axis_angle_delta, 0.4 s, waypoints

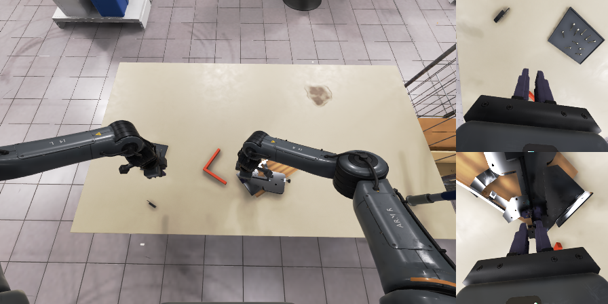R 439 -78 43, 1 0 -100, -98 21 -1, 18. L 421 272 147, 0 0 -100, 98 17 0, 16. Base. Head 0 69. Camera 216 0 894, 36 0 -93, 0 -100 0

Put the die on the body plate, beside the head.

right position: 0.0 -0.1 -0.3; gripper: 1.3
left position: 0.0 0.0 0.0
head: 0.1 0.0
